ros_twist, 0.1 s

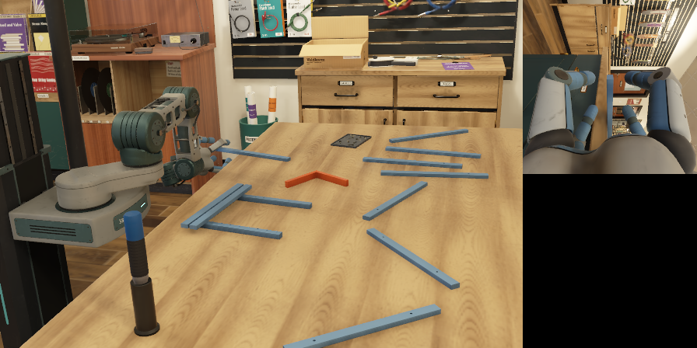R 187 647 765, 28 96 1, 67 -21 71, 73, tips 0 -46 157, 46 0 157, 0 46 157, -46 0 157. Base. Camera 1007 -1332 1400, -30 90 -32, 95 30 -5

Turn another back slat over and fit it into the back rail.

twist: {linear: {x: 0.000, y: 0.000, z: 0.000}, angular: {x: -0.47, y: 0.12, z: 0.01}}
gripper: {position: 0.073}
thumb: {thumb_x: 0.000, thumb_y: 0.000, thumb_z: 0.000}
index: {index_x: 0.000, index_y: 0.000, index_z: 0.000}
middle: {middle_x: 0.000, middle_y: 0.000, middle_z: 0.000}
ring: {ring_x: 0.000, ring_y: 0.000, ring_z: 0.000}
cmd_vel: {linear: {x: 0.000, y: 0.000}, angular: {z: 0.00}}
